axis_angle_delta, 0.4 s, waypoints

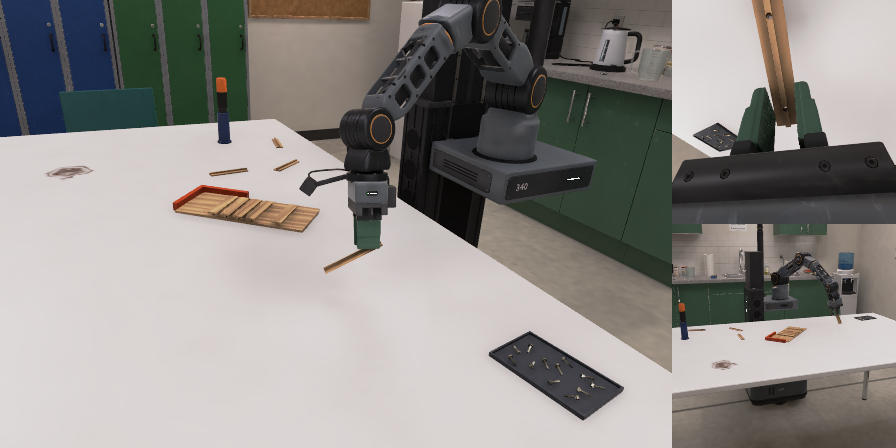R 310 -534 87, 24 -7 -97, -92 32 -24, 22. Base. Camera 991 -933 469, -82 41 -41, 43 90 3

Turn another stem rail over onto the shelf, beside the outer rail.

position: -2.1 0.0 2.5; rotation: 0.69 -0.50 -0.52 30.3; gripper: 1.9
base: 0.0 0.0 0.0
